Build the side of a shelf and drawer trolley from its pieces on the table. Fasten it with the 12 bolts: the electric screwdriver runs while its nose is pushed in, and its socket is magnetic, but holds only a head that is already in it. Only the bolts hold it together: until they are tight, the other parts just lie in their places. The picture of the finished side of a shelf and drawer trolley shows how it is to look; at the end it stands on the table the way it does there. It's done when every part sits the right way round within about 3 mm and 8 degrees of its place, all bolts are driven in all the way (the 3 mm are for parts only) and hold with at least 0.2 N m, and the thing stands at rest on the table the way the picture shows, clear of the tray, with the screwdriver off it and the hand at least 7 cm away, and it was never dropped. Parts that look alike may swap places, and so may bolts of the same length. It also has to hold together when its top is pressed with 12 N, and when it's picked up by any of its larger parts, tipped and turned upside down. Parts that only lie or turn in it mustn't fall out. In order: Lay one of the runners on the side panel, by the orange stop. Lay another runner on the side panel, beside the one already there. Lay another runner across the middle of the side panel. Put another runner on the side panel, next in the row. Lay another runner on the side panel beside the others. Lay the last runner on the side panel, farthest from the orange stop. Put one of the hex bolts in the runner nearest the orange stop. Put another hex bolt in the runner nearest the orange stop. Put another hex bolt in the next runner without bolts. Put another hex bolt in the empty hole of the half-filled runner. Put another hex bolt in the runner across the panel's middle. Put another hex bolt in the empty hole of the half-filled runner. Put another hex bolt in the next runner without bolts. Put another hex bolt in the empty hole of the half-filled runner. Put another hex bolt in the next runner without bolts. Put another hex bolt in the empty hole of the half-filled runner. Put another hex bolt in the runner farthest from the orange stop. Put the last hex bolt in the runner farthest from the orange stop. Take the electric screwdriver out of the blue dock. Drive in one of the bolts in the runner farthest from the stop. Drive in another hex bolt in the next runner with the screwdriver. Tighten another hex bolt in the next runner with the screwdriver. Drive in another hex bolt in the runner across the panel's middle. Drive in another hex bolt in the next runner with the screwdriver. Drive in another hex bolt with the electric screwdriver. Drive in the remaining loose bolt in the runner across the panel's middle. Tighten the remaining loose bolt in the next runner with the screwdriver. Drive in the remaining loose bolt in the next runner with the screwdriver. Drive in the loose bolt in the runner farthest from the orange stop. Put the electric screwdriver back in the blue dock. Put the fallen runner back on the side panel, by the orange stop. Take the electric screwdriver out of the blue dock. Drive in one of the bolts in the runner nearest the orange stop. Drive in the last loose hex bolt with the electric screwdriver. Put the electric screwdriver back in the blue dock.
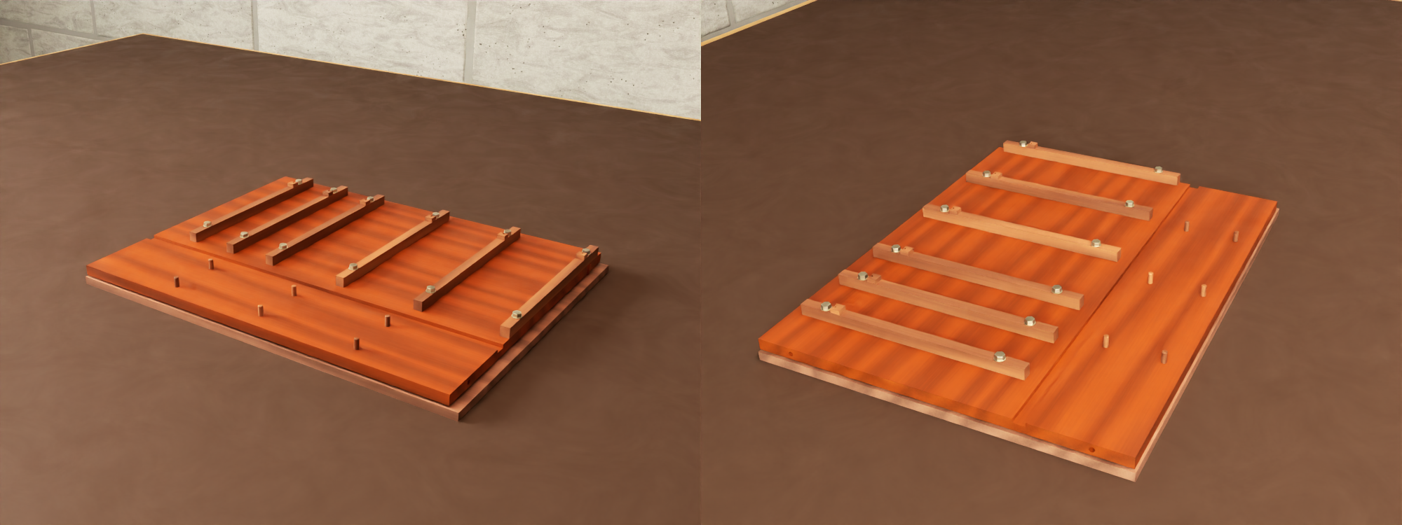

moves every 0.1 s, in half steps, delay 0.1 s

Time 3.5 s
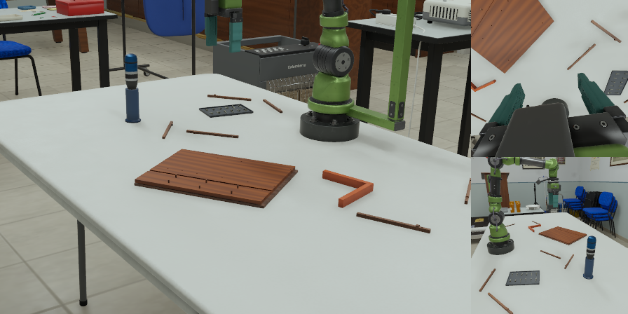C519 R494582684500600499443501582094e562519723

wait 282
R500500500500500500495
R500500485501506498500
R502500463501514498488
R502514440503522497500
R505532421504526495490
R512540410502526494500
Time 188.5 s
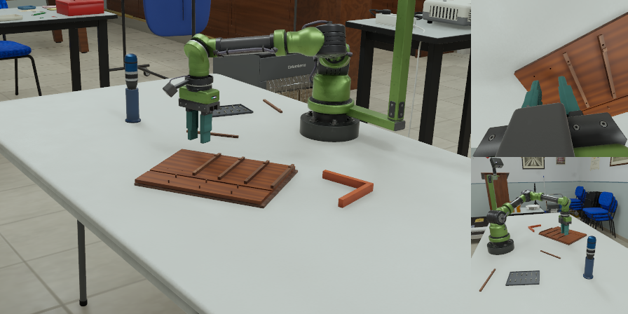C519 R480636665500600500575500433031e557571656

R491500564500536500500
R493498562502534501504
R496500561502534501500
R498502562500536500505
R500498560500536500500
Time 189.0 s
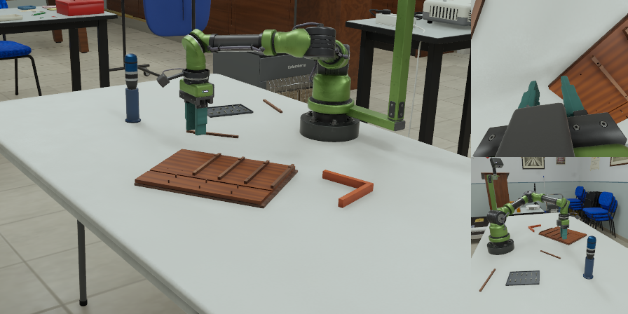C519 R477636682500600500548500413039e551573657

R502496561500536500500
R504498559500534500500
R504498559500534500500
R504500559502536501500
R506502562502536501504e471516507
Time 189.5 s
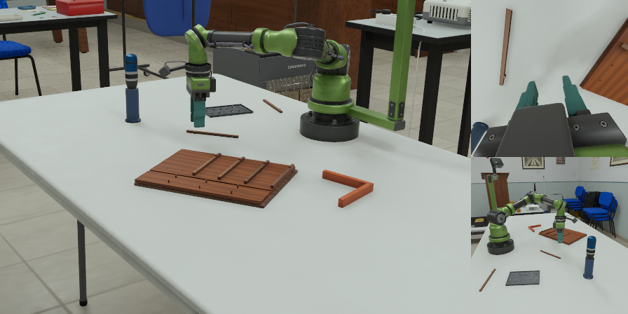C519 R478635699499600499517500401044e545573658

R510500561500536500500
R513496558500534500500
R515496552501534498500
R516498546501530498497
R515500537500524500500
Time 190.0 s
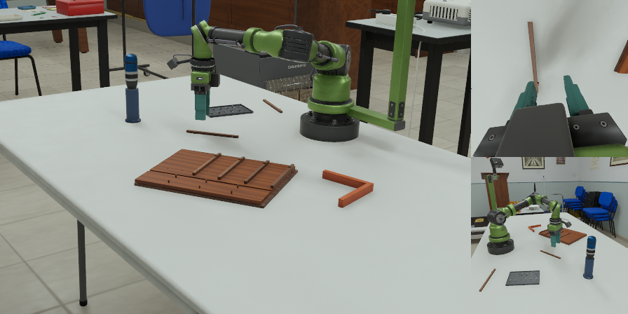C519 R481635716500600500480500402048e536575661

R509500527500518500500
R505500512
R501500502502502501500
hold
R500500500500500500500
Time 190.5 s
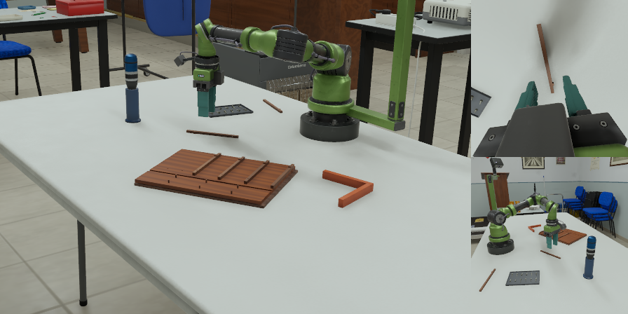C519 R483635720500600500470500405045e535576662

hold
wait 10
Re506464508
Re513430520
Re515420527
Re514424533
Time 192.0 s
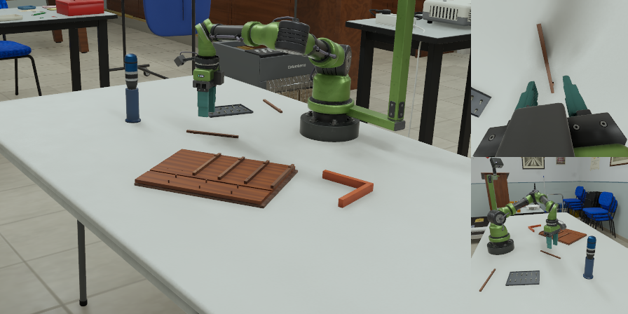C519 R483635720500600500470500405045e536568664

Re512426539
Re513428543
Re511432549
Re508438552
Re508442554
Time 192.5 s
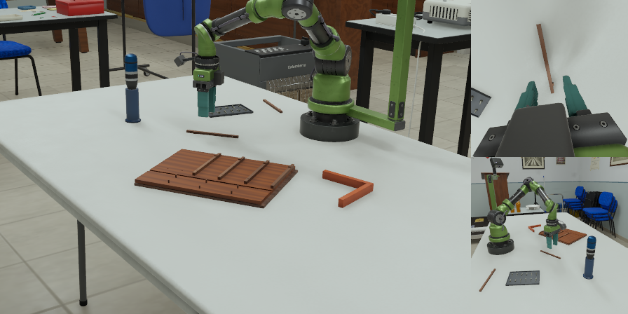C519 R483635720500600500470500405045e540548675

Re507448558
Re505454557
Re505462551
hold
hold
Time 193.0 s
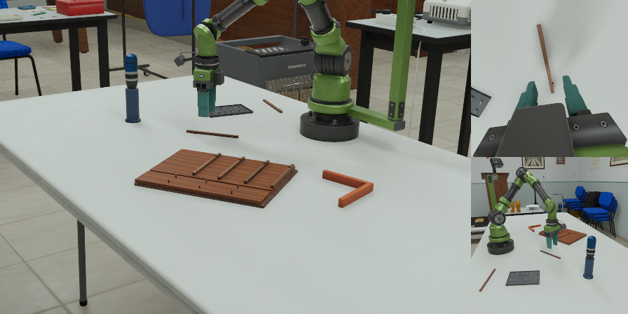C519 R483635720500600500470500405045e541535690

R500500500
hold
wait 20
R504512499500500500484
R514536495
R519552493500500500472
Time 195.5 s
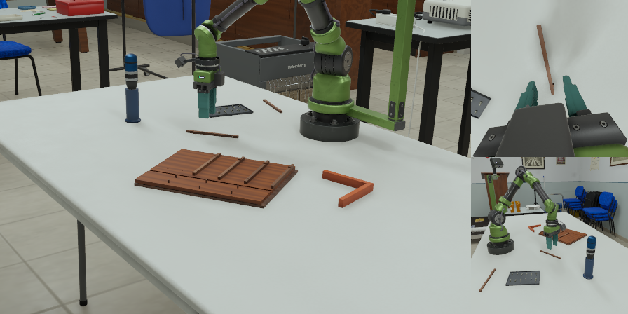C519 R484639720500600500470500405045e540536690

R520556495
R515548498500500500470
R508534500
R502522501
hold
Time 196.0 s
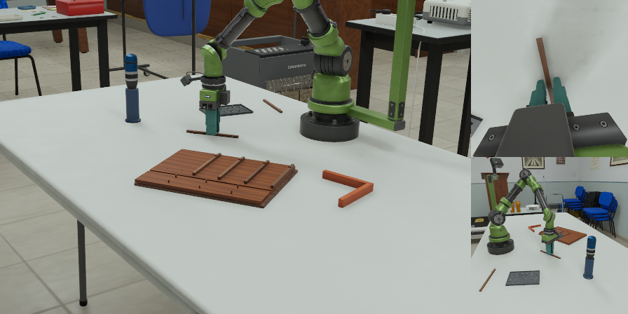C519 R488649719500600500470500405015e536539688

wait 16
R500500500500500500484
hold
hold
hold
hold
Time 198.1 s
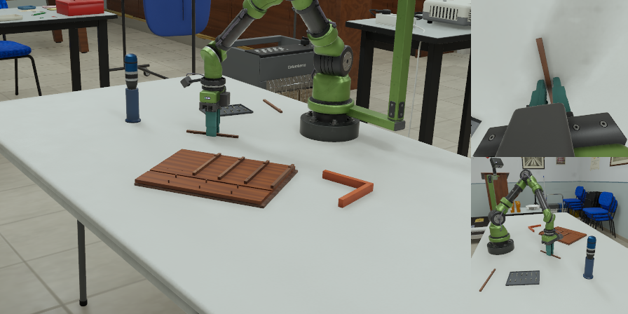C519 R487650719500600500470500405007e535540688

hold
hold
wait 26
R501496498
R498470491498496501500
R495440480496490501500
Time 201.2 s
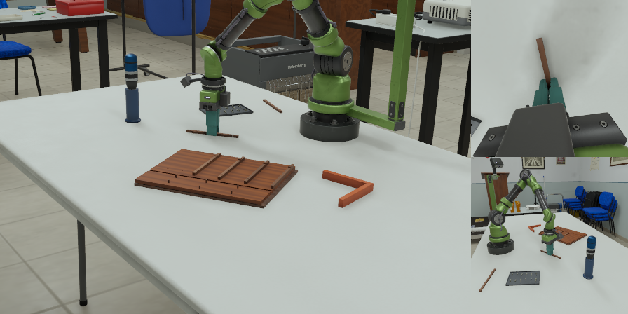C519 R488649719500600500470500405006e536539688

R493442457489482501500e540462528
R494462438485472502500
R497480429483468502500
R502490426481468501500
R506494427481468501500
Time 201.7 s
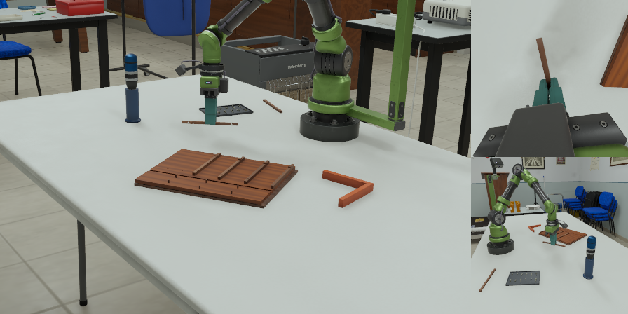C519 R487638703500599486495486401006e544531694

R508494427481468501500
R514498427480468499500
R518502428480468497500
R523500425483468495500
R525498424483466495500
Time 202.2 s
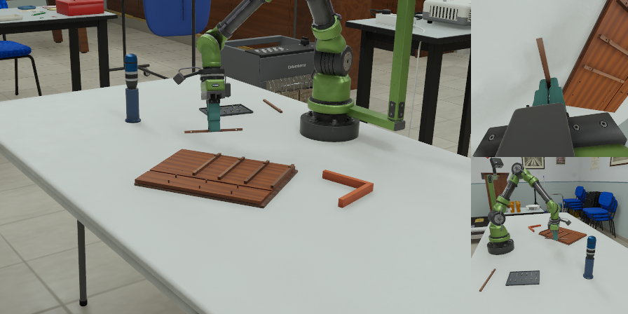C519 R490637685507596472522471407006e544530696

R528498427483468493500
R531498432481468493500
R536498431482468491500
R538498430484468491500
R538500430486468490500
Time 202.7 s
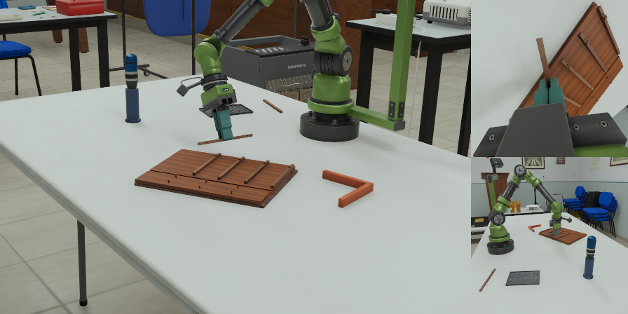C519 R500637663525588461548453426006e542533693

R540502430487468488500
R545500434485468488500
R550500437485468488500
R554502438487468486500
R556502439489468487500
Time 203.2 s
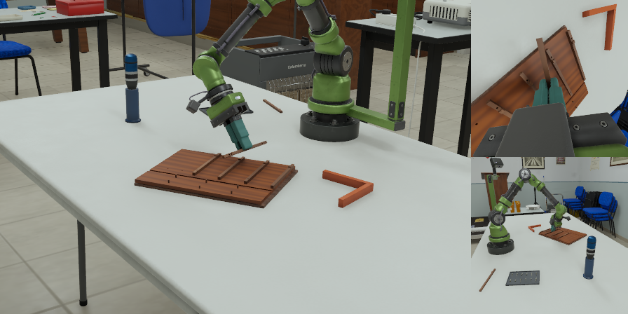C519 R511637647545580461560440447006e539537689

R560502442490468485500
R565502445490468485500
R568498448490468483500
R572494451492468483500
R573496454494468484500
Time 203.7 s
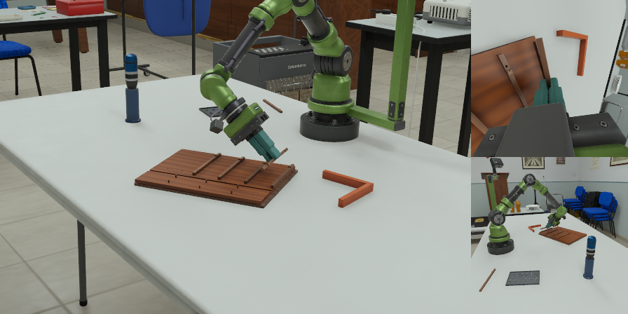C519 R530637630569567473563426475006e537545680

R576498457495468482500
R577500461495468482500
R577500467497470482500
R580500472498470483500
R579502476498470483500
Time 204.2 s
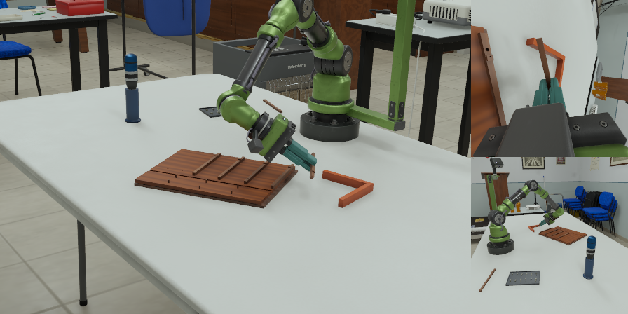C519 R550636621583555492555417494006e537553673

R565508481500476485500
R548512484501482490500
R527508491500490494500
hold
hold
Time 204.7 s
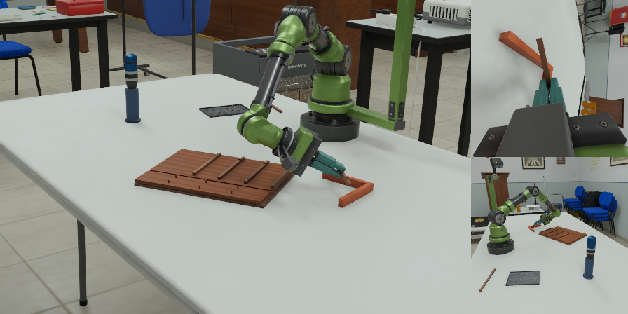C519 R563638617588547507547412503006e539561666

hold
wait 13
R500502500
R500514500
R500530500
R500530500498500501500
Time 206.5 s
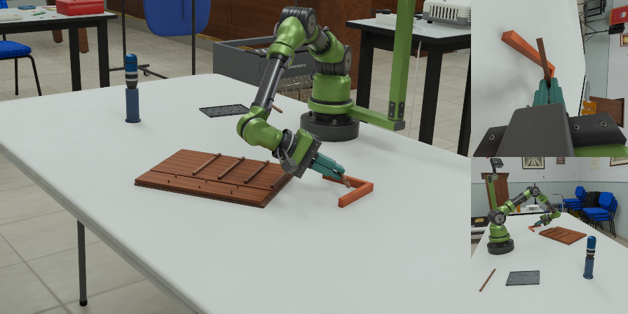C519 R563641617588547507547412503006e539563665

R500520500
R500510500
hold
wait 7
R500500500500500500515
R500500500500500500509
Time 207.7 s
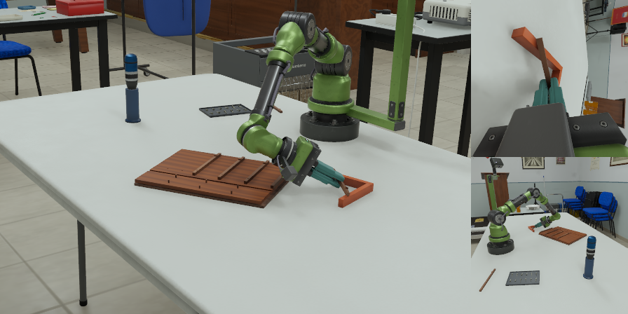C519 R563644617588547506547412504006e539565665

hold
hold
hold
hold
hold
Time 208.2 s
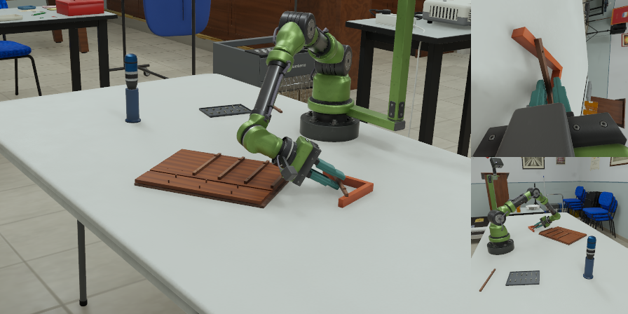C519 R563644617588547506547412504015e539565665

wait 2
R500500500500500506500
R500500500500500516504
R500500500497500524500
R500500500498500531500
R500500500499500535500
R501500498498500537500
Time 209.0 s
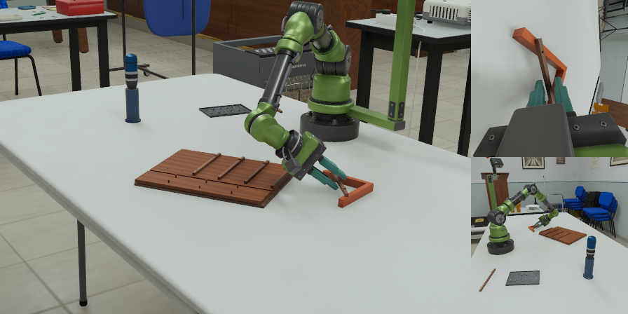C519 R563644617579562506561421504019e545558665

R499500498496500536500
R498500499497500534500
R499502502497500534500
R500502500499500535500
R500500500499500535500
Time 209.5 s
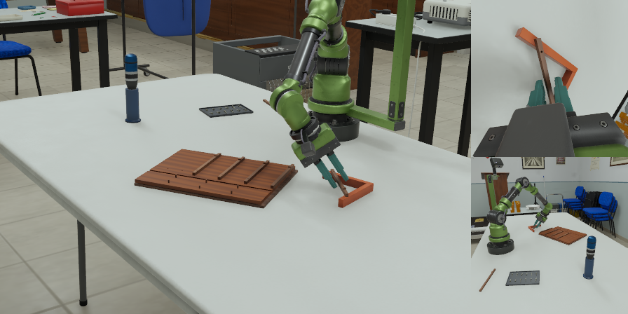C519 R562645617554584503584446506019e558547669

R500500500496500536500
R498500499496500536500e540476519
R498500499499500535500e531480517
R501500498499500533500e529484514
R500500500497500532500e532488513
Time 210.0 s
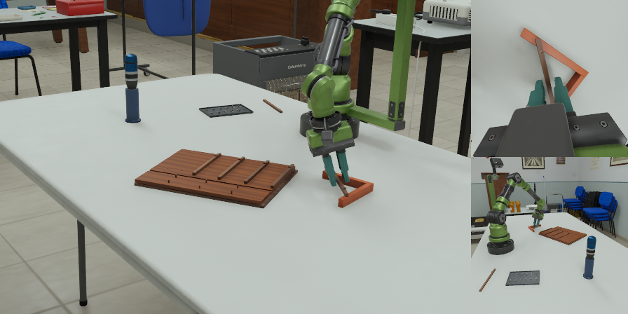C519 R562645617520598501598480507019e571540674

R498500499498500529500e526490511
R499500498498500522500e517494507
R501500498498500514500
hold
hold
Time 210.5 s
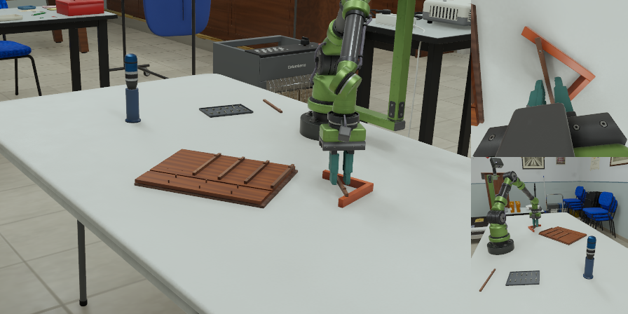C519 R562645617500600499600500507019e576538676

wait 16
R500500500500500500481
hold
hold
hold
hold
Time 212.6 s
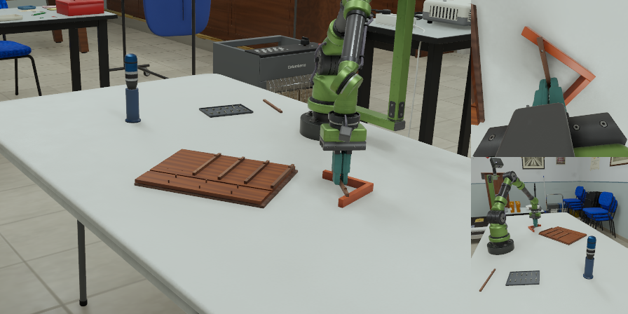C519 R562645617500600500600500507006e576539676

hold
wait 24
R492482498500494500500e483492508
R480460497500486500500e466484518
R470458496500478500500e458484517
R463474498500470500500
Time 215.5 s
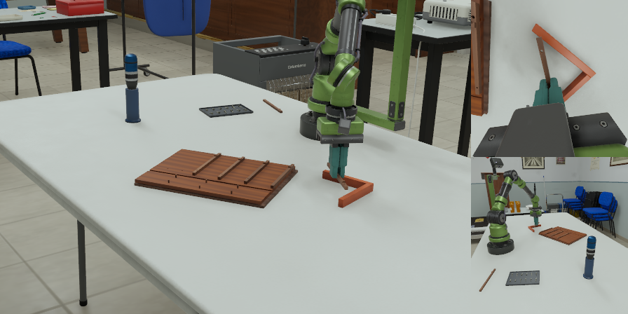C519 R558639616500600499599500517005e570536679

R458488501500464500500
R456496502500462500500
R455502504500462500500
R457502505500464500500
R457502507500464500500
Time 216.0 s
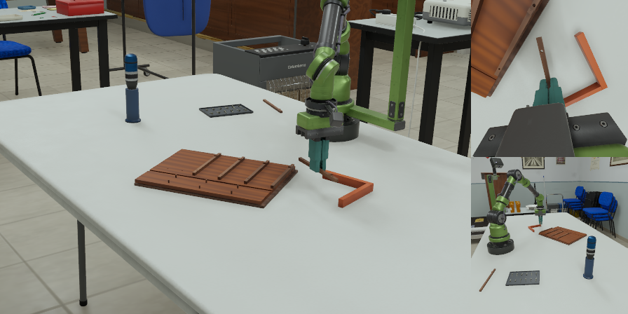C519 R546637617500600499587500549005e562536679

R455502506500464500500
R453500506500464500500
R455500506500462500500
R456502509499462502500
R456500511499464502500
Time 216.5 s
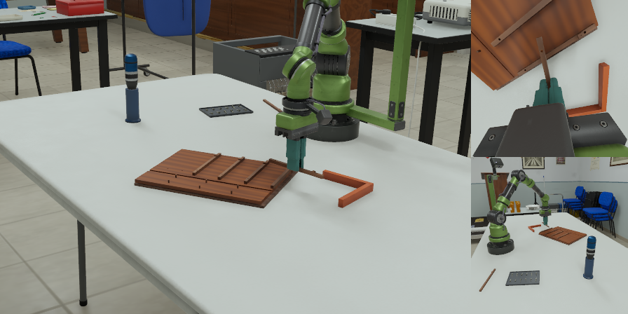C519 R535637618500600499567500574005e556537680

R455498513502464501500
R457498513502462501500
R459498514500462500500
R456498515500464500500
R456498517500464500500
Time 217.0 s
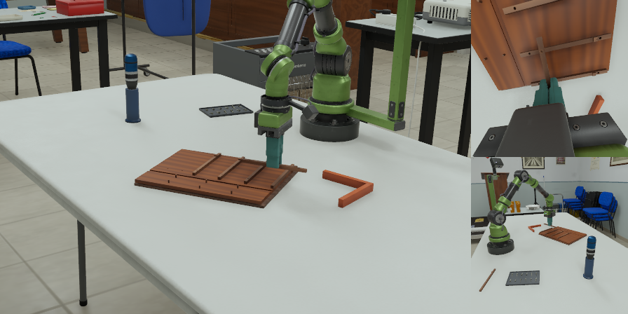C519 R522637622500600499534501594005e548537682

R456498517500464500500
R458498517500462500500
R458498517500462500500
R458500517500464500500
R460502518500464500500
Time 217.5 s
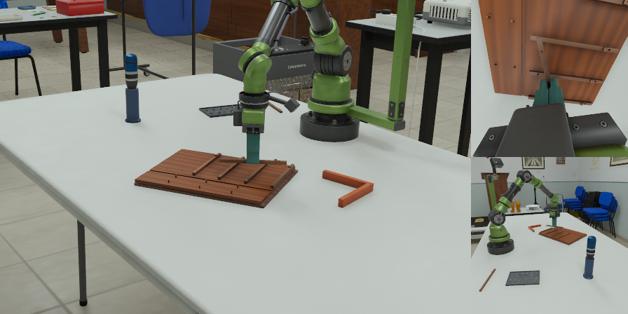C519 R511637626500600499503501600005e542538685

R459502520500462500500
R457500519500462500500
R459500520502464501500
R461498520502464501500
R459498522500462500500
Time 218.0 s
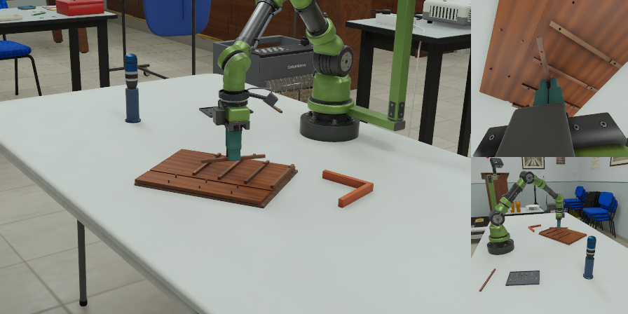C519 R500637631500600500469500595005e536539688

R458498526500462500500
R460500526500464500500
R461500529500464500500
R461500529500464500500
R461500529500462500500
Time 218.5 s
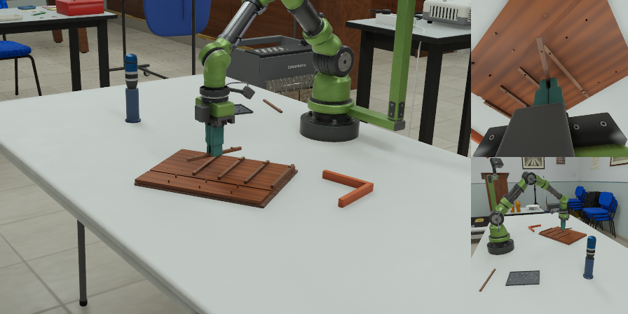C519 R488636639501600500435501576005e529540694

R462502531500462500500
R462500531500464500500
R464500532500464500500
R466500534500466500500
R472504527500470500500
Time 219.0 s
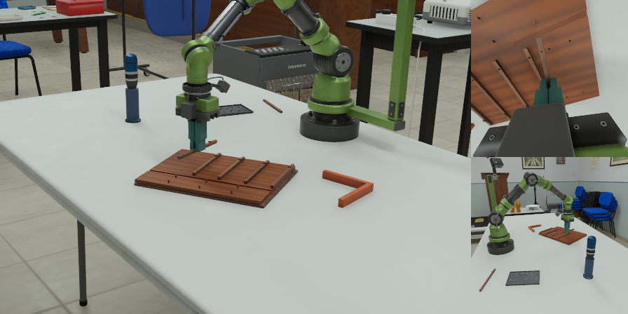C519 R478637648501600500413501549005e523542699

R480508519502476501500
R489508511501486502500
R495502505
hold
R500500500500500500500
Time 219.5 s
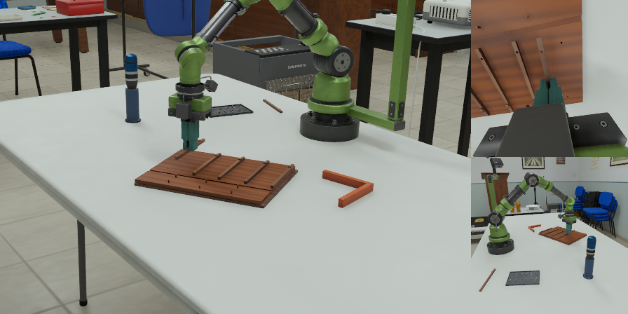C519 R475638651500600500408500539005e522542701

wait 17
R502508501
R505528497
R507540496
R507534496
R505520497
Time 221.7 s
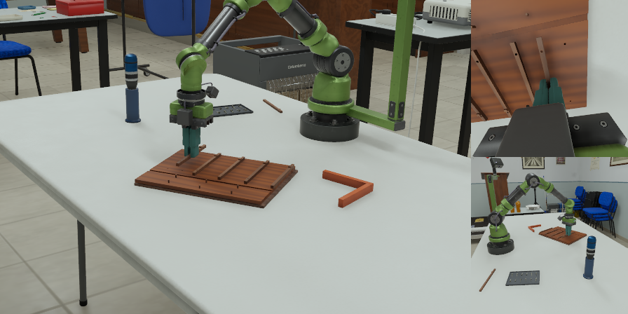C519 R476643650500600500408500539005e520544699

hold
R502502501
hold
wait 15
R499504502
R499504504
